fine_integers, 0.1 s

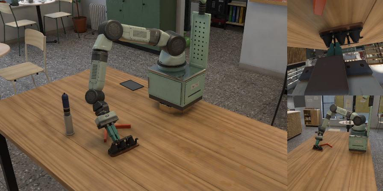R 518 61 64, 11 73 -67, -99 16 0, 6. Camera 1294 986 883, -65 -62 -45, -69 73 -1
51763,6090,6420,-15669,18417,6995,597

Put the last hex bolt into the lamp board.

51779,5948,6321,-15680,18430,6996,0
